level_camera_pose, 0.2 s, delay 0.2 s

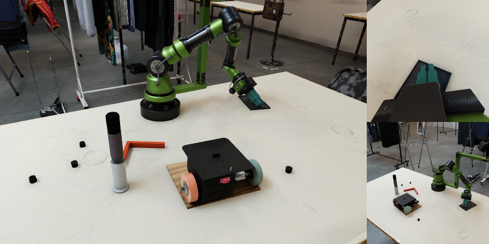R 348 533 1150, 59 57 -57, -69 0 -72, 6. Camera 557, 1 49 87, 100 -2 0
R587633537559557443431500428006

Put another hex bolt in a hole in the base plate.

R587629536558558443432496427000
